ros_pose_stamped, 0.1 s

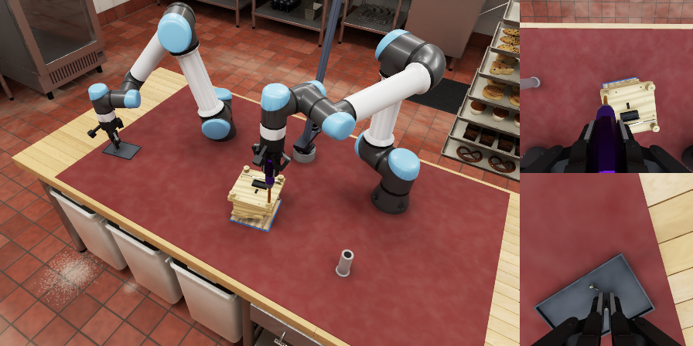R 420 -749 31, 0 1 -100, -36 -93 -1, 6. L 441 67 305, -1 -2 -100, 0 -100 2, 30. Camera 1221 484 1143, -62 -36 -70, -52 86 2
right_pose: {position: {x: 0.4197, y: -0.7487, z: 0.0307}, orientation: {x: -0.983, y: 0.181, z: 0.002, w: 0.003}}
right_gripper: {position: 0.0060}
left_pose: {position: {x: 0.4411, y: 0.0670, z: 0.3054}, orientation: {x: 1.000, y: 0.000, z: -0.004, w: 0.008}}
left_gripper: {position: 0.0301}

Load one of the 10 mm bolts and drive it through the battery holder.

right_pose: {position: {x: 0.4197, y: -0.7487, z: 0.0277}, orientation: {x: -0.983, y: 0.181, z: 0.002, w: 0.003}}
right_gripper: {position: 0.0080}
left_pose: {position: {x: 0.4410, y: 0.0671, z: 0.3009}, orientation: {x: 1.000, y: 0.000, z: -0.003, w: 0.008}}
left_gripper: {position: 0.0203}
